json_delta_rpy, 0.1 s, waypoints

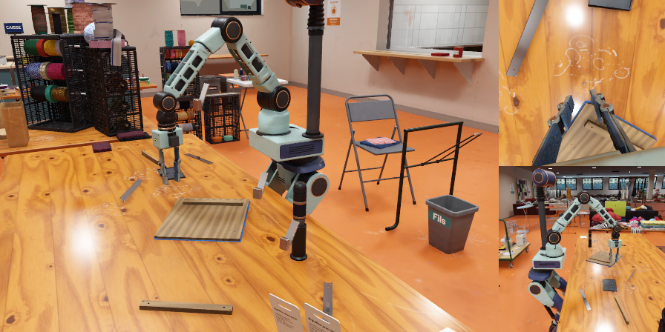R 511 104 81, -1 0 -100, -96 -28 1, 38. Base. Camera 873 1614 620, -39 -87 -31, -91 42 -2

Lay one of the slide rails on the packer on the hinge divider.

{"arm": {"position": {"x": 51.4, "y": -69.0, "z": -0.2}, "rotation": {"roll": 0.1, "pitch": -0.4, "yaw": -20.7}}, "base": {"forward": -0.5, "left": -0.5, "turn_left": 0.0}}
